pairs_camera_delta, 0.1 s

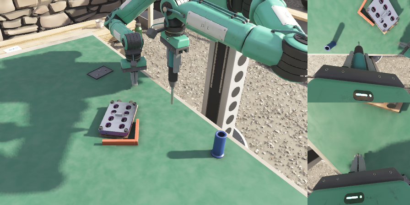R -90 -94 1366, 1 82 57, -97 16 -21, 2. L 66 -124 989, 0 80 60, -43 -54 72, 34. Base. Camera 1527, 0 -80 -59

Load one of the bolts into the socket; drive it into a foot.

R: position x=-5 y=-19 z=-13 rotation rx=-12.4 ry=+2.0 rz=-6.0 grip=-2 | L: position x=-27 y=-26 z=+26 rotation rx=-0.3 ry=+0.1 rz=+0.0 grip=-9 | base forward=+0 left=+0 turn_left=+0.0
